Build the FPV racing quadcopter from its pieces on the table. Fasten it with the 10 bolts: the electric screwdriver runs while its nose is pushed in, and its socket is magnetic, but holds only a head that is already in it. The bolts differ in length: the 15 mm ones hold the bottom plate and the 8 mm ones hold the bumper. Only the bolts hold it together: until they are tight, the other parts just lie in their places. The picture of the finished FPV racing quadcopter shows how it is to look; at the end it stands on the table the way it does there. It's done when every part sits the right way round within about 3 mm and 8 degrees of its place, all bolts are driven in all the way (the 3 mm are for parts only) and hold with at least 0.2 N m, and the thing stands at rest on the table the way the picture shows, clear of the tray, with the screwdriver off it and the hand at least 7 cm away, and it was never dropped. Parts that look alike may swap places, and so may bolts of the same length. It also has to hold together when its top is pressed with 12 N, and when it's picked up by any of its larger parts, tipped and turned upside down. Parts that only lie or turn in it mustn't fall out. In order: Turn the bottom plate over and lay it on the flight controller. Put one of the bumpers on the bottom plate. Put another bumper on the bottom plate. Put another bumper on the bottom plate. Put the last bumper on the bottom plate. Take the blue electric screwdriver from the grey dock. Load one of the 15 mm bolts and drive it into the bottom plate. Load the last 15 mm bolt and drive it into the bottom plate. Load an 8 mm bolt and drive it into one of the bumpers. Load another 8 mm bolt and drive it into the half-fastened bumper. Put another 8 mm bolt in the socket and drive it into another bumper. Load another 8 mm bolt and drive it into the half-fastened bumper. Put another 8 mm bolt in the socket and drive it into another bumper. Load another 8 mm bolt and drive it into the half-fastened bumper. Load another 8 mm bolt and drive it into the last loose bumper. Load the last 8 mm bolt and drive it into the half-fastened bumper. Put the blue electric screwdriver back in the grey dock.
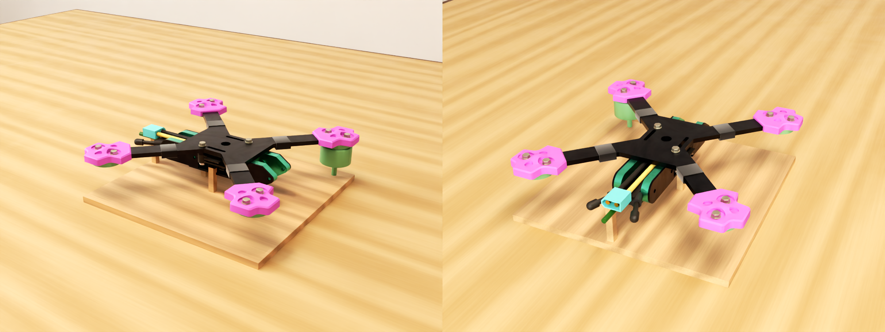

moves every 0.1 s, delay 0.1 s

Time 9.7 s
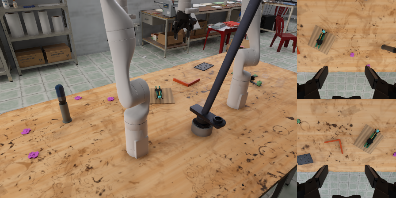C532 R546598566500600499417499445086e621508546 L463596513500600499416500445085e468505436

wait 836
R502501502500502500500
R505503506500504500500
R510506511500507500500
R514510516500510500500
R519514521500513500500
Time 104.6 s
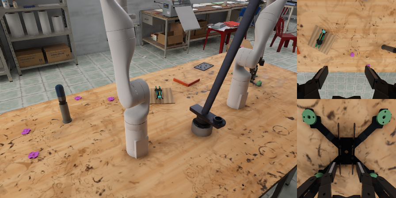C532 R677673592499600500526500597050e668524555 L463596513500600500416500445085e468505436

hold
R501500500
R501500500500500500460
R500500500500500500460
R499500500500500500460
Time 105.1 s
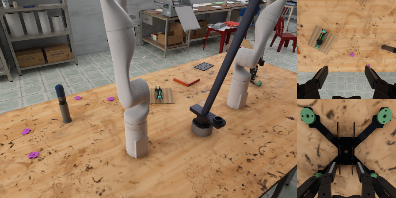C532 R677674592500600500526500597050e668524555 L463596513500600499416500445085e468505436

R500500500500500500460
R500500501500500500490
R500500500500500500490
R500500500500500500490
hold
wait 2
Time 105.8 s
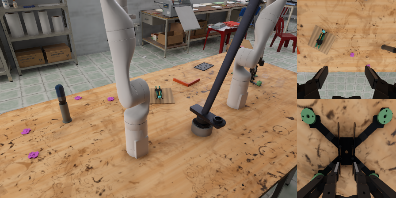C532 R677674592500600500526500597032e668524555 L463596513500600499416500445085e468505436

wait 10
R500498500
R500495500
R500490500
R500486500
R500480501
R499475502500501501500
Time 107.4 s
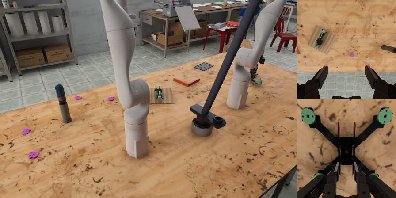C532 R677669592500600500526500597032e667522553 L463596513500600499416500445085e468505436

R496471505499503501500
R489470508498505503500
R481472513496508504500
R475475517495511506500
R467478521493514507500
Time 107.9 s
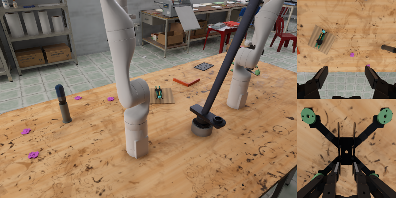C532 R671654596495600497535505593032e661517547 L463596513500600499416500445085e468505436

R462479522492517508500
R456483522491518509500
R453486519490518509500
R450487515489518508500
R450486512489517507500
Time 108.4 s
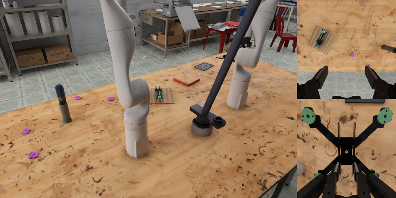C532 R649644606478597485560525576032e655519556 L463596513500600499416499445085e468505436

R450486508489517507500
R449487505488517507500
R449486502487517507500
R450486499487517506500 L501500500500499499500
R451486496486516506500 L502500502501497497500
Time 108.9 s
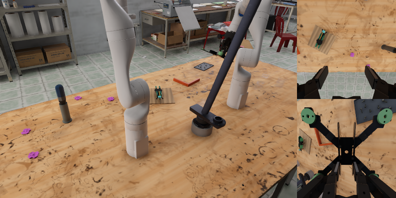C532 R622637609462589474576546545032e649521564 L464596513500600499416500445085e468505436

R451487492485515506500 L503501504503494495497
R451488490485515505500 L506502505504490492500
R450487490485515504500 L508502506505486489494
R450485488484515504500 L509502508506483485500
R451484487483514504500 L511502511506481483500
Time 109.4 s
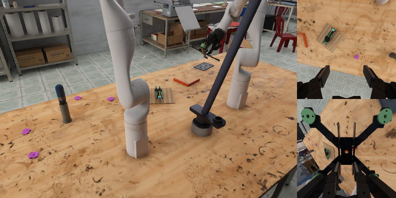C532 R595629604447576464580559507032e642522569 L467597516513599507428514432079e468504434

R452483485482513504500e493502505 L512502512505479480497
R453484482482512503500 L512503513505478478495
R455485478482512503500 L511503513504479477500
R456484473482512503500 L512503512502480476497
R458484471481511502500 L512502512501481475500
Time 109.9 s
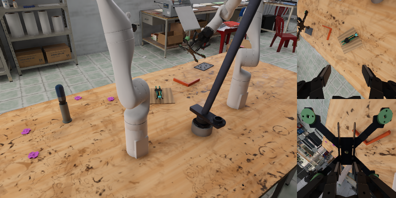C532 R570621594434560455575559468032e636523571 L473598522542587525469540414071e465504431

R458483470481510502500 L512502513500481474497
R459483469480509502500 L512503514498482473500
R461483469480509502500 L512503513497483471497
R463482468480508501500 L513502512497485471500
R465481467480507501500 L512502512496487472497
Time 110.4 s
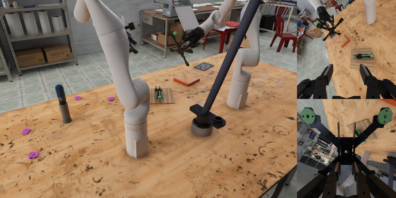C532 R548612577424541449565542437032e630521570 L480600529567561542519540410065e454508434

R465480467479506501500 L512502511495488472500
R465481468478506501500 L512502512494489471500
R463481471478505500500 L512501512493491470500
R461480475479504500500 L511501511493494471495
R460481480480503500500 L512501511494495474500
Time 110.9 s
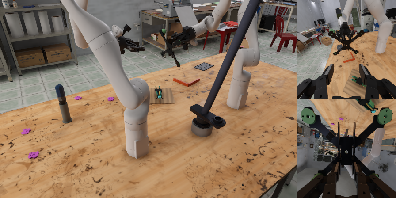C532 R529602561419520445558512419032e623521570 L486600536581527551550511414058e433518442

R461483485480503501500 L514502511494496477500
R465486491483502501500e487513516 L514502511495497481500
R471489494486502501500 L513502511497498485500
R479492496490501500500 L512500509498499490500
R486495498494501500500 L509500506499500495500
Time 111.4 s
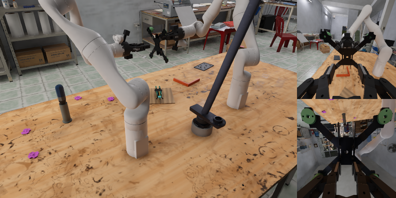C532 R511594554417502444555486418032e615526576 L493601542584501554554485417057e417534453

R492497500497501500500 L506500504
L505501503
L503500502
R500500500
hold
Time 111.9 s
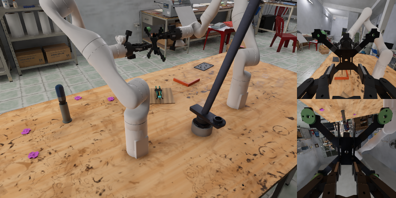C532 R508593554416500445554482418032e613527578 L496601544584500554554483417057e415537457

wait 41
L501500501
L502500502500500499500
L505500503
L507501504
L510500506
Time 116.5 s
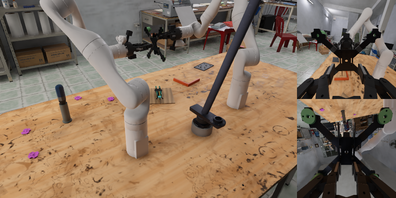C532 R508593554416501445554482418032e613527578 L497601545584499554553483417057e415537458

L511500507500499499500
L511499507
L509500506
L508500505
L506500504
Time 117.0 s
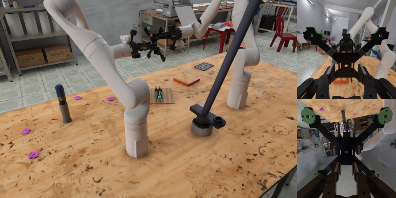C532 R508593554416501445554482418032e613527578 L502601548584498555554482418057e417538462

L504500502
L502501501
L501501501
hold
hold
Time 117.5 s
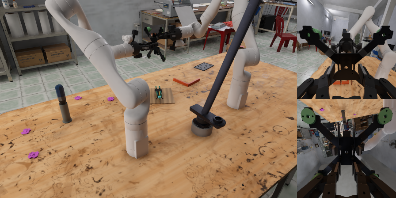C532 R508593554416501445554482418032e613527578 L504601550583498555554482418057e417539463

L500500500500500500460
L500500500500500500460
L500500500500500500460
L500500500500500500460
L500499500499500500490
L500499500499500500490
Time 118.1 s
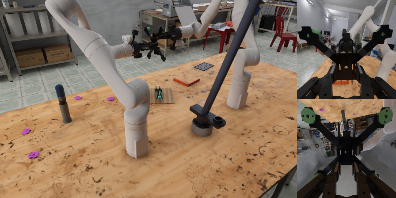C532 R508593554416501445554481418032e613527578 L504601549584498555554483418045e417539464

R500500500501500501500 L500500500499500500490
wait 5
R500500500502500501500
hold
hold
hold
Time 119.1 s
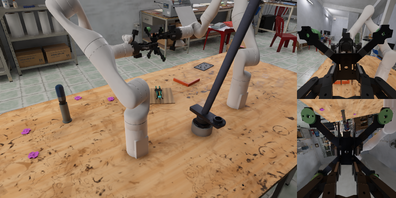C532 R508593554416500445554482418032e613527578 L504601549584499555554483417045e418538463

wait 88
R500500500500500500509
hold
R500500500500500501516
L500499500500500499500
hold
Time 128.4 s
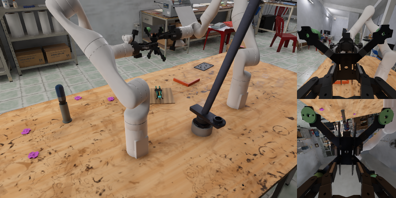C532 R508593554416500445554482418048e613527578 L504601549584499555554482418045e418538463

hold
L499500500
R502500501 L498500499
R505500503 L496501497499500501500
R510500507 L495504496497500502500
R514500510501500500500 L496506495494499504500
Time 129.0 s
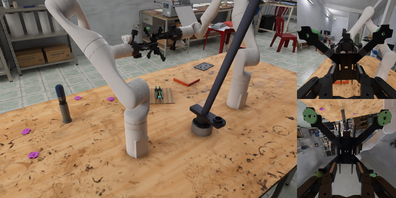C532 R509593555416500445554482418048e613527578 L503601549584499555554482418045e417538463

R519501513503500500500 L497508494492499505500
R523503515505499500500 L499511494489499507500
R526507521509499500500 L501516494485498510500
R528509524513498501500 L504518494482497512500e545465491
R528512525517498501500 L505518495482496512500e554465494
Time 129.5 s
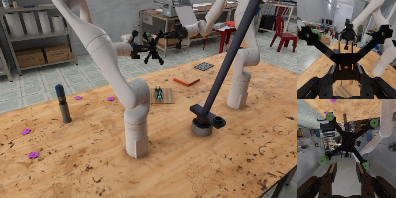C532 R519594562417504445554489417048e620526577 L502607546582518555558473423045e426528458

R526514524520497501500 L505518496483496512500e555470496
R524514523521497501500 L505516496484496512500e551476496
R522513523520496501500 L505515497485496511500e547481496
R521512522520496501500 L504515497486495511500e542485497
R520513520519495500500 L505515497487495510500e537488497
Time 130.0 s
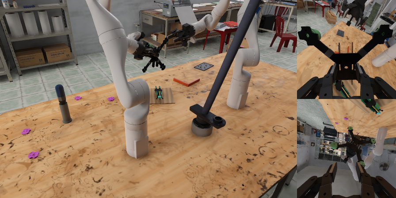C532 R533601575419521446558519421048e626525576 L505617544571550549569464438045e452514456

R520513520518495500500 L504513497488495510500
R520513518517495500500 L504512497489495510500e531493497
R520513519517495500500 L504511498490495509500e531494499
R520513519517494500500 L504511497490495509500
R519513518517493500500 L503512497490495509500e527497501
